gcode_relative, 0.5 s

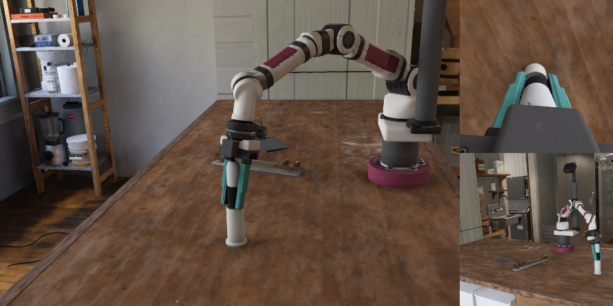R 404 444 103, 12 22 -97, 87 -50 0, 30. Camera 206 1356 516, 20 -93 -31, -98 -20 -4

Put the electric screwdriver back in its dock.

G91 G1 X0.4 Y-0.3 Z-0.7 A0.0 B0.0 C0.0 S56.2
